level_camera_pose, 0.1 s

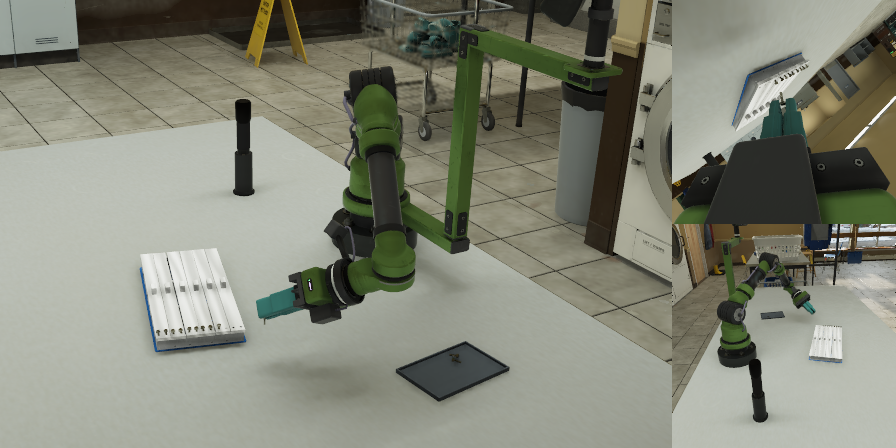R -82 691 1274, -83 48 29, -52 -47 -71, 6. Camera 1538, 1 40 92, 100 -3 0
R480673568417548529448453429006

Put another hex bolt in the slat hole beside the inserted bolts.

R471673570411535530459472413000
